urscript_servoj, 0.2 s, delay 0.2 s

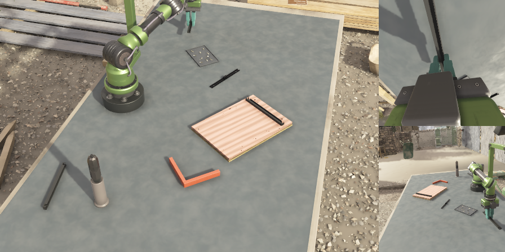R joints -61 71 55 45 -82 97 -32, 110 581 52, 0 0 -100, 99 16 0, 14. Camera 716 -1380 1203, -23 71 -66, 96 29 -2
servoj([-1.0668, 1.2442, 0.9622, 0.7806, -1.4227, 1.6976, -0.5533])
rq_move(218)

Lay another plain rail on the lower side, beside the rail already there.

servoj([-0.7461, 1.0776, 1.0562, 1.2104, -1.3841, 1.5883, -0.5514])
rq_move(254)
